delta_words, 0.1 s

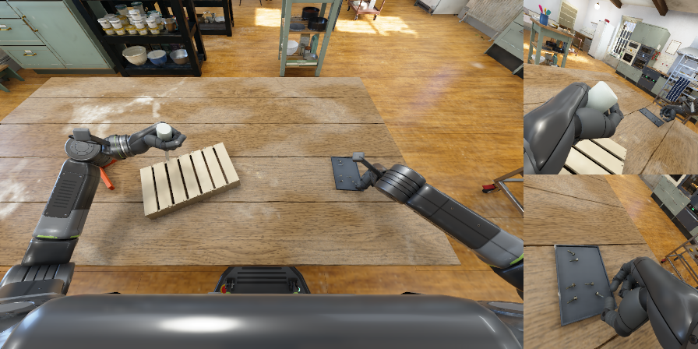R 346 538 302, -13 98 11, 67 0 74, 2, tips 18 34 106, 18 60 108, 7 44 74, -10 40 66, -21 39 59. L -213 379 328, 89 40 -21, -33 25 -91, 0, tips 35 -63 103, 20 -36 70, 5 -35 71, -9 -30 66, -21 -29 65. Base. Head 0 53. Camera 1322, 0 85 53, 100 0 0

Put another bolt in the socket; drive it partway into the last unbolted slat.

R left 1 down 2 away 1 open 1t500500500i500500500m500500500r500500500l500500500 L up 1 tipaway 0t499498499i502489487m500490484r499487488l499488482 B500500500
